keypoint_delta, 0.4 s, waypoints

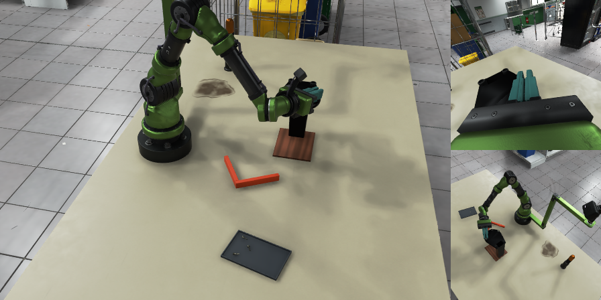R 256 676 1141, 69 19 69, 71 0 -71, 6. Camera 898, 0 61 79, 100 1 0

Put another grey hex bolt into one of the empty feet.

R500500500490500510510500490
